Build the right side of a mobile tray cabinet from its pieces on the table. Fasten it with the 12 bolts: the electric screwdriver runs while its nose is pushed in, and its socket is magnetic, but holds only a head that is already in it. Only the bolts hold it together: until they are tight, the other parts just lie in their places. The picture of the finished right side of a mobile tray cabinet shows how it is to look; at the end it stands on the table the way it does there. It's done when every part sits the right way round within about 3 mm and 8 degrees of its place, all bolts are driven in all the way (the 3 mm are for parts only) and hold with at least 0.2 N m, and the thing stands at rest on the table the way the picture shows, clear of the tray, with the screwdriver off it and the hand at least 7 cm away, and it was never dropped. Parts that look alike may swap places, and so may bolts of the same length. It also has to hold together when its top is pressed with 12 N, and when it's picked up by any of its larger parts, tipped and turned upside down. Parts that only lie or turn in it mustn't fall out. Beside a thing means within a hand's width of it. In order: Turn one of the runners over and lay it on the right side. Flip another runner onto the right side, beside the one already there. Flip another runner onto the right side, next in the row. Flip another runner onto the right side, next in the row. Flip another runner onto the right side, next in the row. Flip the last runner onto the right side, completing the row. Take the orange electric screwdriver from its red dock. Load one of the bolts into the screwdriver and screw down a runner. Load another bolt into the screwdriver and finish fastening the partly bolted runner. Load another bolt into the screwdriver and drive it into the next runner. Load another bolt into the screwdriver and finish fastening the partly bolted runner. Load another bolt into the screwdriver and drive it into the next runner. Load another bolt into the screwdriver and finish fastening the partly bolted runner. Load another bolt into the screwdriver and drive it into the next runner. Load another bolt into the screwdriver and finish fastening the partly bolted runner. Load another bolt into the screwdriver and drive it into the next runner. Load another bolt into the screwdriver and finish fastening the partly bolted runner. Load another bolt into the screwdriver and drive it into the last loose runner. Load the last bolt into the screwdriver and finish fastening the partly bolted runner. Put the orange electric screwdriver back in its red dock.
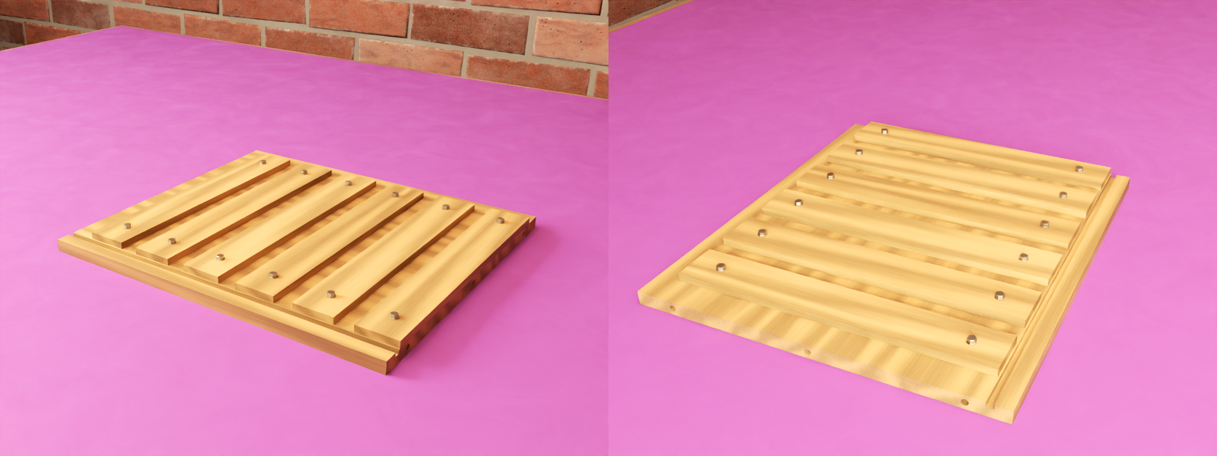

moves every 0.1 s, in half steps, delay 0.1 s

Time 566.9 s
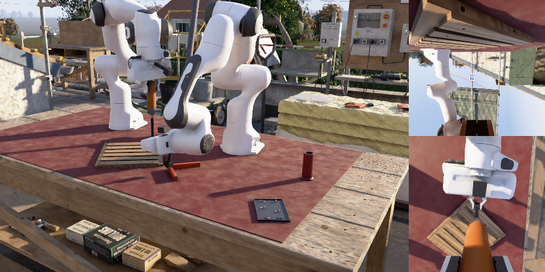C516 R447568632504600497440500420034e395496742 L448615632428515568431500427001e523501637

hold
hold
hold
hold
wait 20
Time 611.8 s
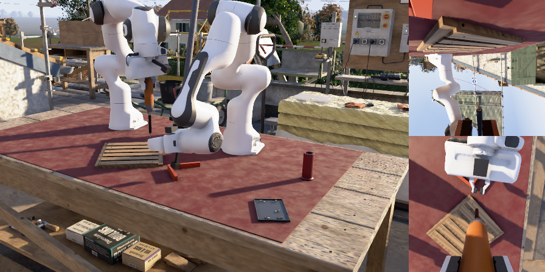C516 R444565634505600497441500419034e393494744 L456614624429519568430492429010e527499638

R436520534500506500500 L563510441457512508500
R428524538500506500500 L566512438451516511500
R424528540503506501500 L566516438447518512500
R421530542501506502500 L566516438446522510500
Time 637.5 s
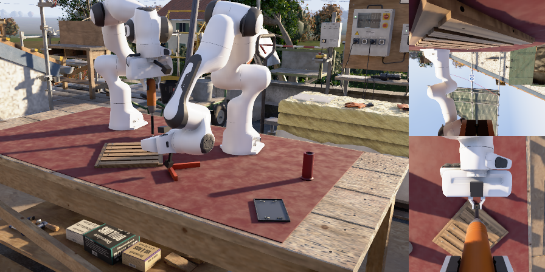C516 R448566632504600496432500427034e394496742 L448615632428515568431500427002e524501638

R501510502501500502500
R498512501
R498514501
R498514501
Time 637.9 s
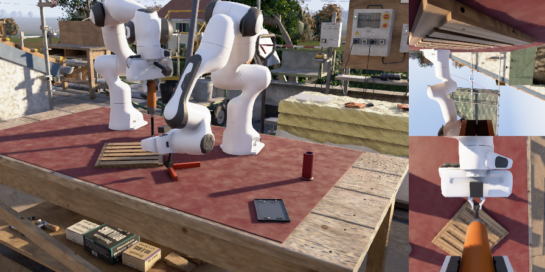C516 R448567632504600496431500427034e395496741 L448615632428515568431500427002e524501638

R498514501
R498512501
R500512500
R498504501500490500500
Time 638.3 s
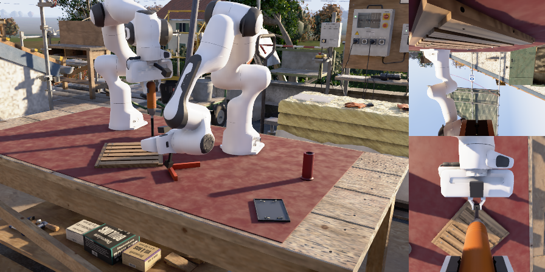C516 R448569632504600496432500427034e395496741 L448615632428515568431500427001e524501638

R498498501500476500500
R498498501500476500500
R500502500 L500498500
hold
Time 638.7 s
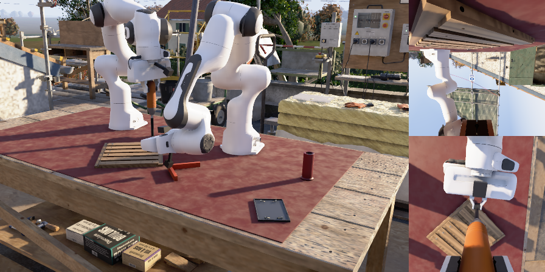C516 R448568632505600497441500419034e394496741 L448615632428515568431500427001e524501638

hold
hold
hold
hold
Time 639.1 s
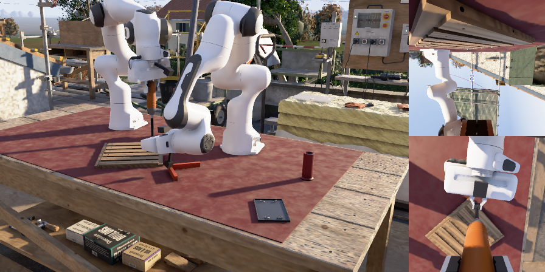C516 R448568632505600497442500419034e394496741 L448615632428515568431500427001e524501638

hold
hold
hold
R500504500
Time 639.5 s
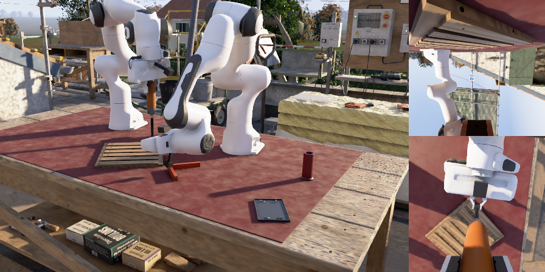C516 R448568632504600497442500419034e394496741 L448615632428515568431500427000e524501638

hold
hold
R500502500
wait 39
L500498500500500500514
L500498500500500500507
hold
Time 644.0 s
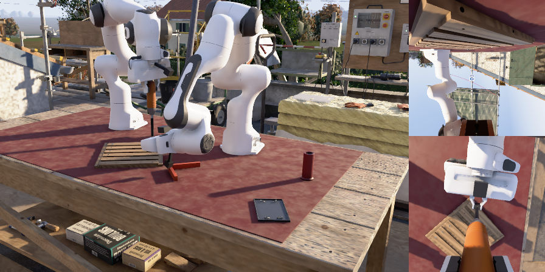C516 R448568632505600497442500419034e394497741 L448615632428515568431500427002e524501638

hold
R501498502
R501488502 L504498495
R501480502 L509496491
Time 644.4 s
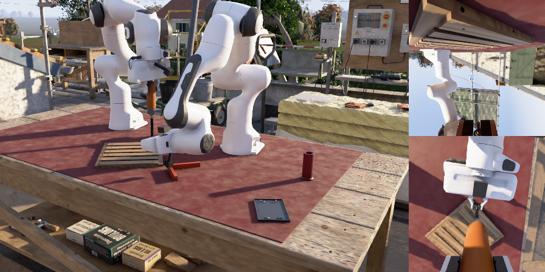C516 R447568632504600497442500419034e394496741 L448615632428515568431500427007e524501638

R502480499 L517498486
R501488502 L525498479499500498500
R499498510500502500500 L533500465497498495500
R496504521 L541500454493494492508
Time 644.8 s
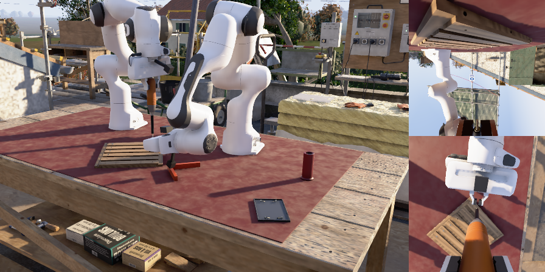C516 R448565632505600497442500419034e394496742 L451614630428516568431500427008e525500638

R495512532500504500500 L547504448491492489500
R496520546500506500500 L553508443488490486500
R496528558500508500500 L560510434485488481500
R493536566500508500500 L565514427483486478500
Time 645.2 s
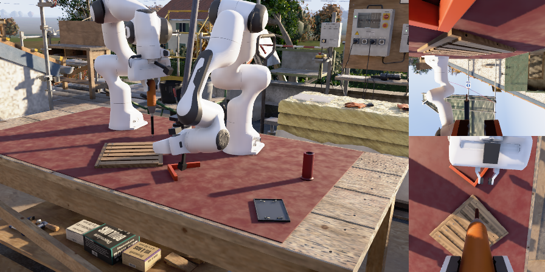C516 R447568639505600497439500421034e394492747 L461615619426525562436500424016e528498640

R493544573501508502500 L567516423482486476500
R493548573501508502500 L567518423481484474500e519490510
R495546565500508500500 L568516421482484471500
R494544551502506499500 L570516420482484471500
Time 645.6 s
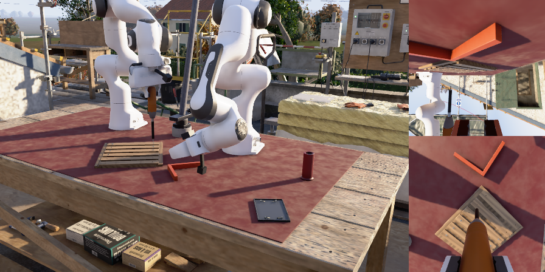C516 R446578654504600496434500425034e394487758 L475618603426545550444500417016e532496642

R496540537503506501500 L570516420482484471500
R496534525 L569516422484484472500
R499524514 L566516426486484471500
R499518507 L565516427486484471500
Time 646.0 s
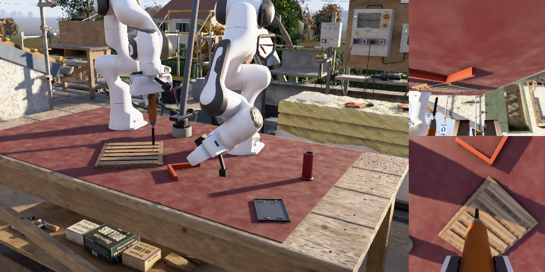C516 R445587662504600496431500427034e395486761 L490621586432565535454501411016e534495643

R499512503 L565516424486484471500
R501508502 L569516422488484470500
L572516423490484469500
R500498500 L571516421489484467500
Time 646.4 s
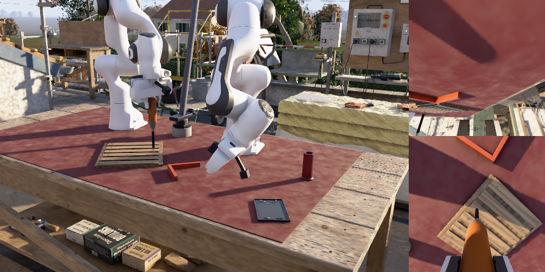C516 R445590663504600497431500427034e395486760 L505625570444580521466501406016e534497641

L569518422489484467500
L568516421490484469500
L571516421491484468500
L571514421493484467500
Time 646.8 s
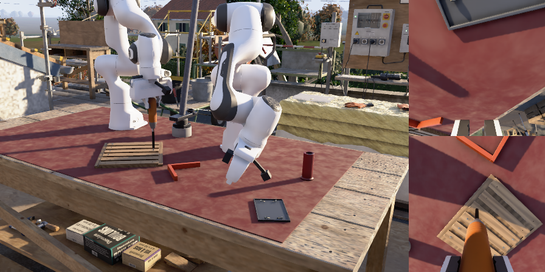C516 R445590663504600497431500427034e395486760 L520628553462592510477501403016e533501636

L569514422493484467500
L568516425494484469500
L559520433495486471500
L551524444495488475500
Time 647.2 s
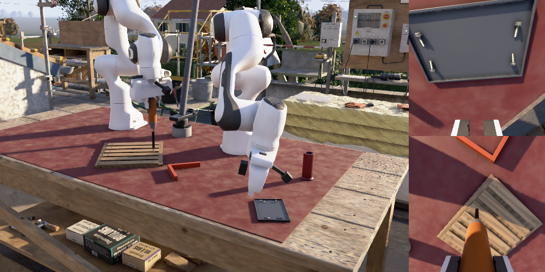C516 R445590663504600497431500427034e395486760 L535630537483598503489501401016e530508629

L537524456495492480500
L530524467498494485500
L516524480499496489500
L510522490
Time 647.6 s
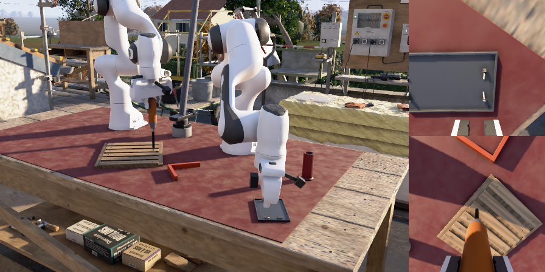C516 R445590663504600497431500427034e395486760 L544635527497600501496500400016e528517623

L500516496
L498510497
L497506499
hold
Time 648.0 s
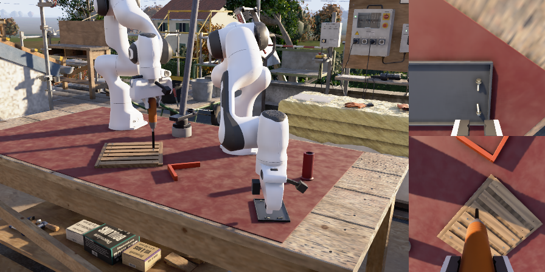C516 R445590663504600497431500427034e395486760 L546638525500600500497500400016e527520621

hold
hold
hold
hold
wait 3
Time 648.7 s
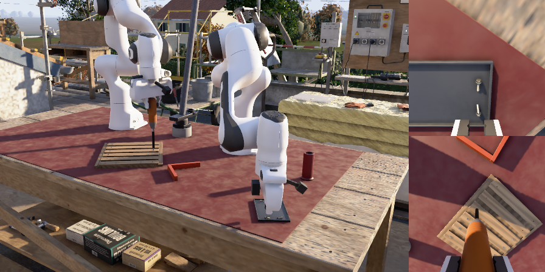C516 R445590663504600497431500427034e395486760 L545639525500600500497500400016e527520621

hold
hold
hold
hold
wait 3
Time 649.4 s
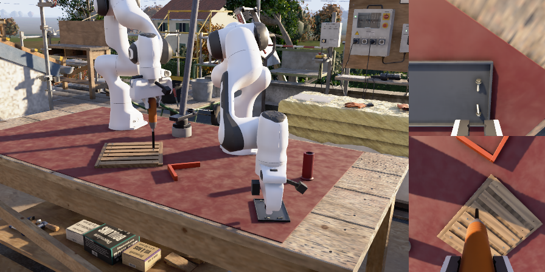C516 R445590663504600497431500427034e395486760 L545639525500600500497500400016e527520621

hold
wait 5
L500502500
R500500500 L500506500
R498502501 L497512499
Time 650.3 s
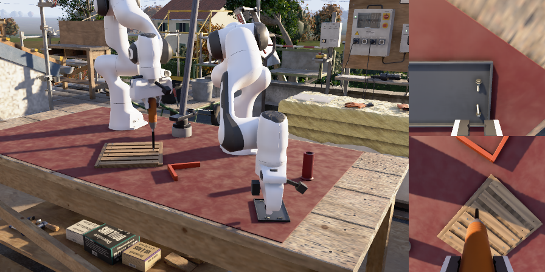C516 R445590663504600497431500427034e395486760 L545639525500600500497500400016e527520621

R497506504 L497518499
R496506505 L497520499
R495506503 L499516503
R497506502 L499510503
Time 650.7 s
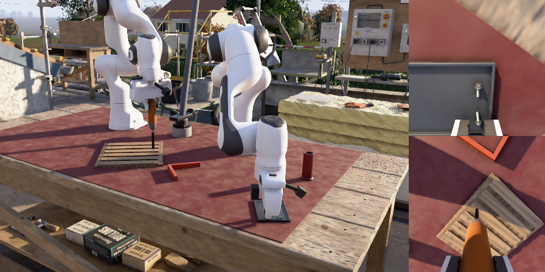C516 R444591664504600497431500427034e395486760 L545642525500600500497500400016e527522619

R498508501 L500504504
R498508501 L500502509
R500508500 L500500509
R500506500 L503500505
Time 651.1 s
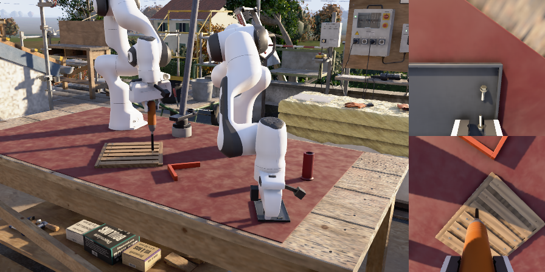C516 R443594664504600497431500427034e394486759 L545643527500600500497500400016e527522619

L505500502
R501504502 L507500501
L506502499
L506504499
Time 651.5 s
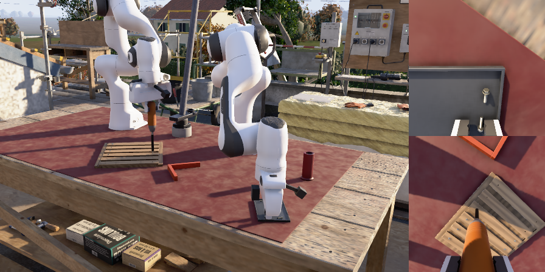C516 R444594664503600497431500427034e394486759 L546643527500600500497500400016e527522620

L503506498
L502504499
hold
L500500500
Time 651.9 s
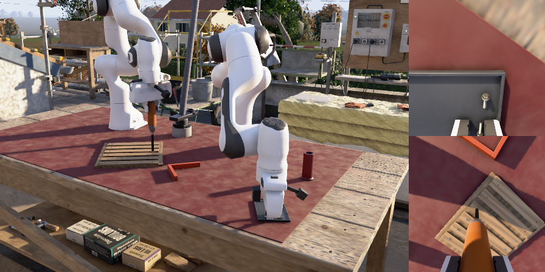C516 R444594664503600497431500427034e394486759 L546644527500600500497500400016e527523619

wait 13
R499500503
R500498504
R499498503
R497498499
hold
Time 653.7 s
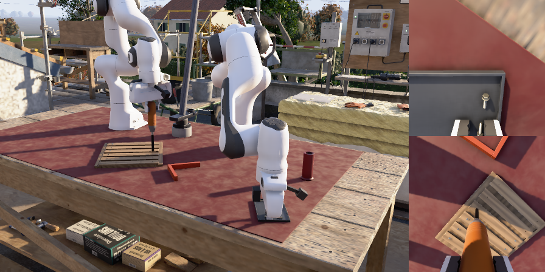C516 R444594665504600496431500427034e394486759 L546644527500600500497500400016e527523619

R498500497
R501500497
R503498496
R504498500
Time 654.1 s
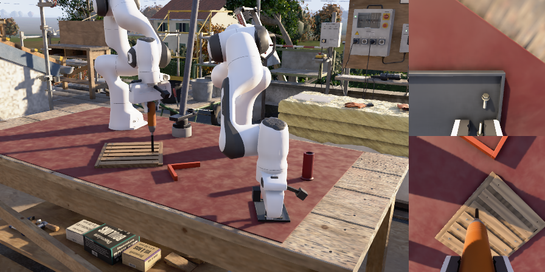C516 R443594664504600497431501427034e394486759 L546645527500600500497500400016e527523619

R505500502
R502500503
R500500504
R497500504
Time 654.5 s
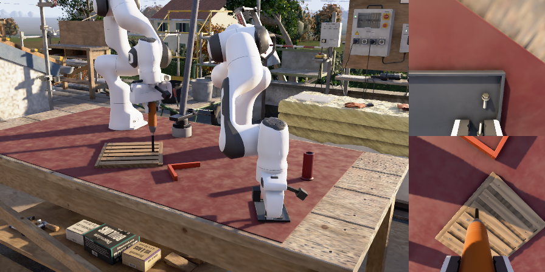C516 R444595665503600497431500427034e395487758 L546645527500600500497500400016e527523619

hold
R499500498
hold
hold
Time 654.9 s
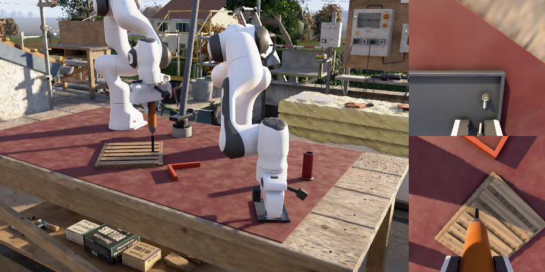C516 R444595665504600496431500427034e394486759 L546644527500600500497500400016e527523619

hold
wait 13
R499502498
R499508498
R500512500
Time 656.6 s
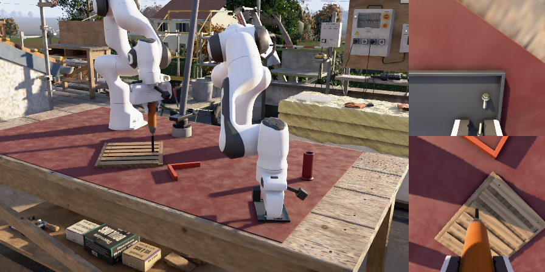C516 R444595665504600497431500427034e394487758 L546644527500600500497500400016e527523619

R500512500
hold
hold
R501508502
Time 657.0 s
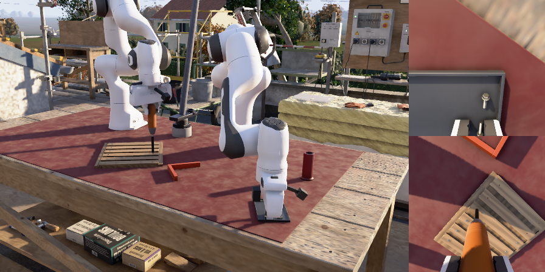C516 R444597664504600497431500427034e394487757 L546644527500600500497500400016e527523619

R501510502
hold
hold
R499510503
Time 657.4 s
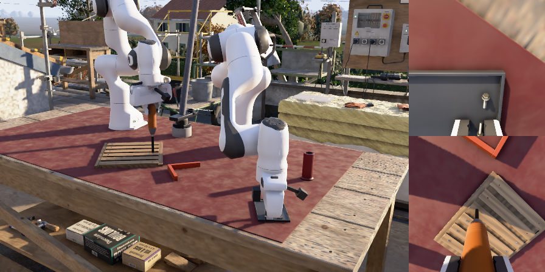C516 R444597664503600497431500427034e394487757 L546644527500600500497500400016e527523619

hold
hold
hold
R500510500
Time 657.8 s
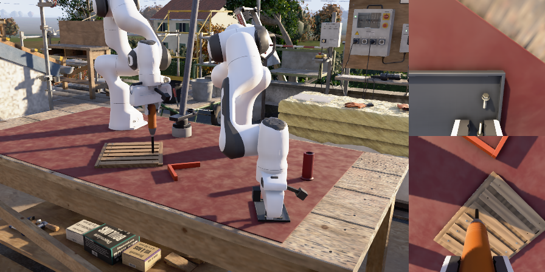C516 R444597664503600497431500427034e394487757 L546644527500600500497500400016e527523619

hold
hold
R499510503
hold
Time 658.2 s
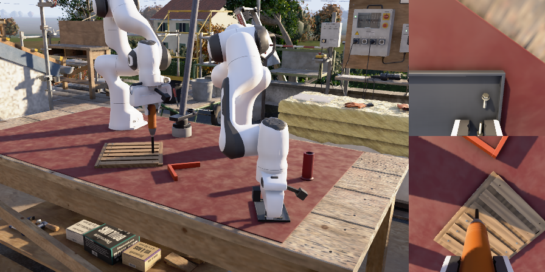C516 R444597664503600497431500427034e394487757 L546644527500600500497500400016e527523619

hold
hold
hold
hold
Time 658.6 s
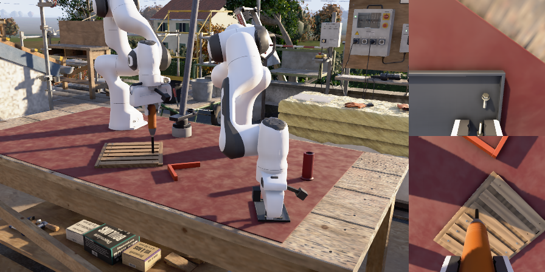C516 R444597664504600497431500427034e394487757 L546644527500600500497500400016e527523619

R499510503
hold
hold
R500510500
